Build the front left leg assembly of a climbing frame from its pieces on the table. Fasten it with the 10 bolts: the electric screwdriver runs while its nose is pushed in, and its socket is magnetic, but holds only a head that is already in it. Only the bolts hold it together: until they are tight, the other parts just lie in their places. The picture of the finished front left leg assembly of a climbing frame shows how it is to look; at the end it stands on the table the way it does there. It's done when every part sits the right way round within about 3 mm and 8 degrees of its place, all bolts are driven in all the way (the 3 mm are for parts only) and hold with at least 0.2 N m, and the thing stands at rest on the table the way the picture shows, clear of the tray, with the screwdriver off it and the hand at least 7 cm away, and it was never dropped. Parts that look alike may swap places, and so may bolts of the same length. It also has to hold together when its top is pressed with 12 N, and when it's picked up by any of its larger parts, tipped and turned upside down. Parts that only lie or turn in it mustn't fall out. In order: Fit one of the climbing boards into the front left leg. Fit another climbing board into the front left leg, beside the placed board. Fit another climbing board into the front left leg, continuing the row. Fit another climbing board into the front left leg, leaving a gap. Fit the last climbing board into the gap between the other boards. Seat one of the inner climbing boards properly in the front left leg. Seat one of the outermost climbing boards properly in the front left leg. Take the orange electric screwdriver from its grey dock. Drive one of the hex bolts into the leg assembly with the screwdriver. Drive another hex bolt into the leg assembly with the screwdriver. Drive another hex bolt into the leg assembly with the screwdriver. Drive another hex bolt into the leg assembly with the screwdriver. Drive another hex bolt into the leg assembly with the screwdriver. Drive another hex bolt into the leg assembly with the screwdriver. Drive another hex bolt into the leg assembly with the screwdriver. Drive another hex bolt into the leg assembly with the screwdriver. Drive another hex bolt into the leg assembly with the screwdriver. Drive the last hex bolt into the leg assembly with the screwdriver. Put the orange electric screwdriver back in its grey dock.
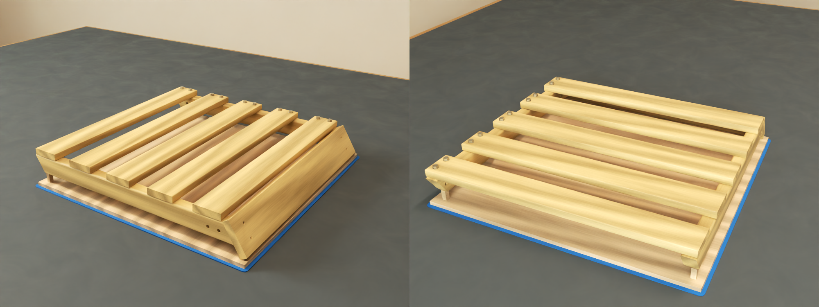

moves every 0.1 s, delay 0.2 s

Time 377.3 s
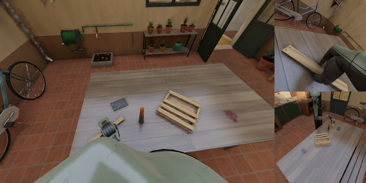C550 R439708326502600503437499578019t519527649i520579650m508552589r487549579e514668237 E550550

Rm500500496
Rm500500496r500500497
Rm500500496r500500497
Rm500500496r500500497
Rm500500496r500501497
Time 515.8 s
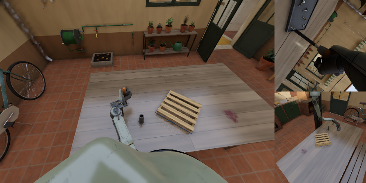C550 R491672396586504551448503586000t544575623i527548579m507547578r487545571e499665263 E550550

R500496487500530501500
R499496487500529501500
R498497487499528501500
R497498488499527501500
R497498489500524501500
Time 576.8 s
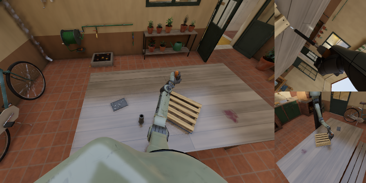C550 R602656424596502527473503596000t544575623i527548578m507548578r487545571e530649296 E550550

Ri500507492m500508494
hold
hold
hold
hold
Rr499506495
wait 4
R500502499i501507493
R500505498
R500506498
R500503499
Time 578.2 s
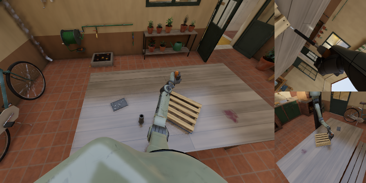C550 R602657424596502527473503596000t544576623i527549578m507548578r486545571e530649296 E550550

R500502500m501508494
R500502500
R500502500i501507492
hold
R500501500
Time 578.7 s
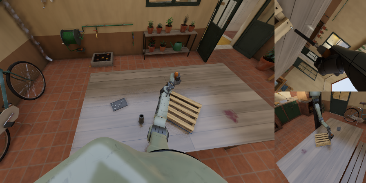C550 R602658423596502527473503596000t544576623i527549578m507548578r487545571e530650295 E550550

R500501501
hold
R499501499m499508494
R499501498
R500501498
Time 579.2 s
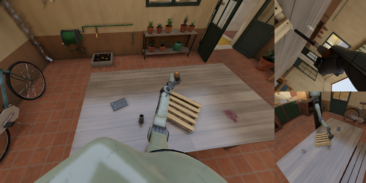C550 R602658424596503527473504596000t544576623i527549578m507548578r487545570e530649296 E550550

R501501499
R502501499
R502501501
R501501502
R500501502
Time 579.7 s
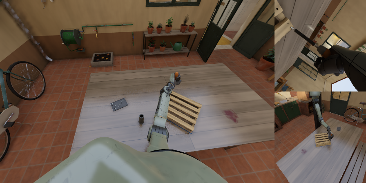C550 R603658423596503527473503596000t544576623i527549578m507548578r487545570e530650296 E550550

R499501501
R498501499
R498501498r500506496
R499501497
R501501497
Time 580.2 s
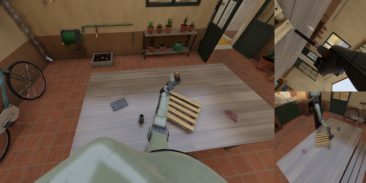C550 R603659424596503527473503596000t544576623i527549578m507548578r486545570e530649296 E550550

R502501498m500509495
R503501500
R501499502
R497499502
hold
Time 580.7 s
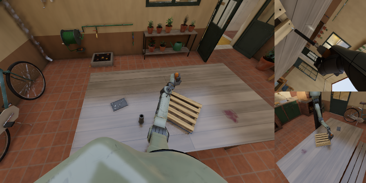C550 R603659423596503527473503596000t544576623i527549578m507548578r487545571e530650295 E550550

hold
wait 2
Rm501508494
R499499500
Rr499505495
Rm500508494
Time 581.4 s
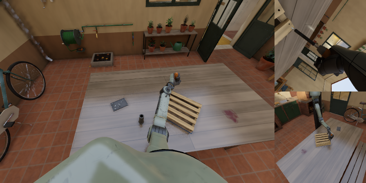C550 R602659423596502527473503596000t544576623i527549578m508548578r487545571e530650295 E550550

R500500500
hold
hold
hold
Rm499508494
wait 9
R501500499r500506496
hold
R501502500
R501503501
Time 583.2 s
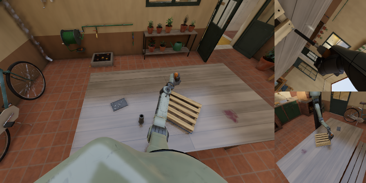C550 R602659423596502527473503596000t544576623i527549578m507548578r487545570e530650295 E550550

R500502500
hold
R500500499
hold
R501501500m500509495
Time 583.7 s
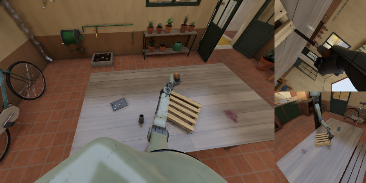C550 R603660423596502527473503596000t544576623i527549578m507548578r487545571e530650295 E550550

R501501501
R500500501
R499500501
R498500500
R499500498r499505495
R501500498m500508494
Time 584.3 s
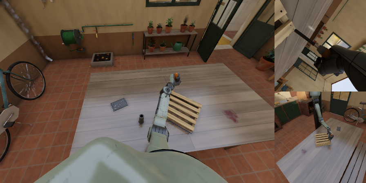C550 R603661423596502527473503596000t544576623i527549578m507548578r487545571e530649296 E550550

R502500500
hold
R500500502
hold
R499500500
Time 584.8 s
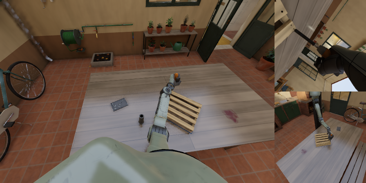C550 R603661423596502527473503596000t544576623i527549578m507548578r486545571e530650296 E550550

R500501498
R501501497
R502501499r500506495
R502501501
R501501501
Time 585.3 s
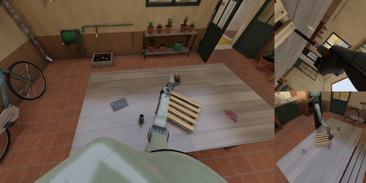C550 R603661423596503527473503596000t544576623i527549578m507548578r487545570e530650296 E550550

R500501500
R500502500
R500503499
R501504499
R501504500i500507492
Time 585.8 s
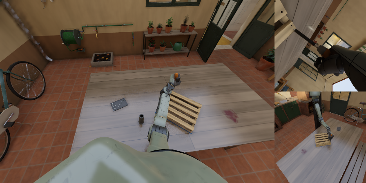C550 R603661424596503527473503596000t544576623i527549578m507548578r487545570e530649296 E550550

hold
hold
R500503499
Ri501507492
hold
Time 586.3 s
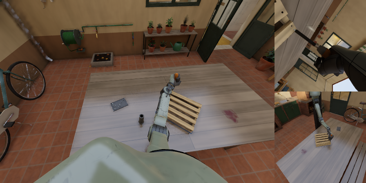C550 R603662424596504527473503596000t544576623i526549578m507548578r487545570e531649297 E550550

R500503498
R500504498
hold
hold
hold
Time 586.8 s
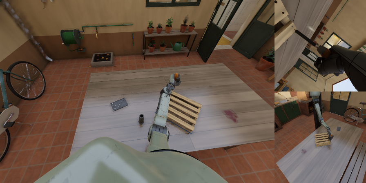C550 R603662424596504527473503596000t544576623i527548578m507548578r487545570e531649297 E550550

hold
Ri501507492
hold
R500503498
hold
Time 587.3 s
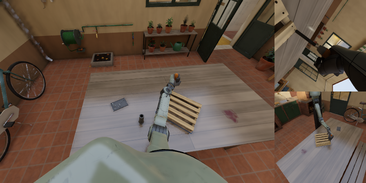C550 R603662424596504527473503596000t544576623i527548578m507548578r487545570e531649297 E550550

hold
hold
R500503498
Rr499505496
hold
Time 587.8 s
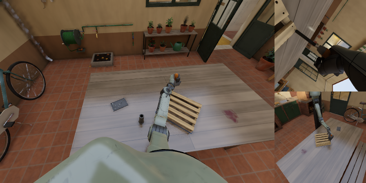C550 R603662424596504527473503596000t544576623i527548578m507548578r487545570e531649297 E550550

R500503498500501498500m501508494
hold
Rr500505495
Rm500508494
R500503499
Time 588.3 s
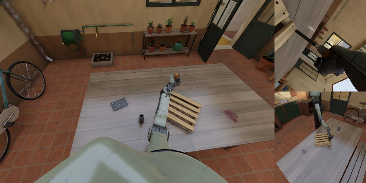C550 R604663424596504527473504596000t544576623i527549578m508548578r486545571e530649297 E550550

hold
R500503499
hold
R500503498
hold
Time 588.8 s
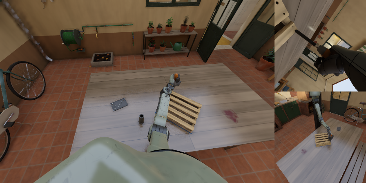C550 R604663424596504527473504596000t544576623i527548578m507548578r487545570e530649297 E550550

R500503498
hold
R500504499m499508494
hold
hold
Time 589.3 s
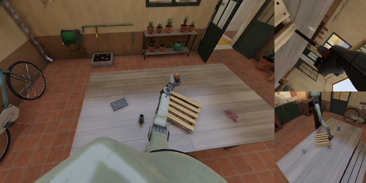C550 R603663424596504527473504596000t544576623i527548578m507548578r487545570e530649297 E550550

hold
hold
R500503498
hold
Ri502507493m500509494
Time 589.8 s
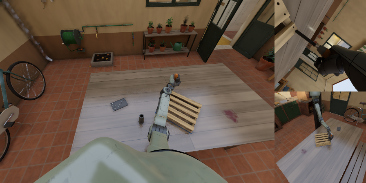C550 R603663424596504527473504596000t544576623i527548578m507548578r487545570e531649297 E550550

hold
hold
R500503498i501507493
hold
Rm501509495
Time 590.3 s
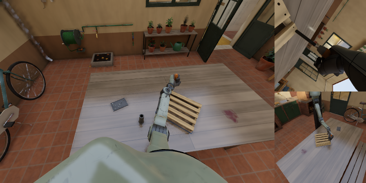C550 R603663424596504527473504596000t544576623i527548578m507548578r487545570e531649297 E550550

hold
hold
R500503499
Ri500507492m500508494
hold
